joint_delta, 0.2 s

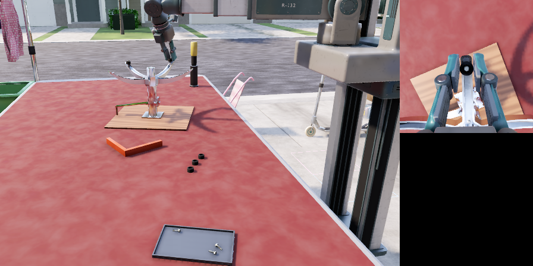R joints 20 90 100 100 -26 -98 -74, 607 -308 219, -27 -36 -89, -80 61 0, 18. Torso joints 694. Base. Camera 783 1169 456, -19 -91 -36, -98 20 0

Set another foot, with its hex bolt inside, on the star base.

R500497500500500503501496
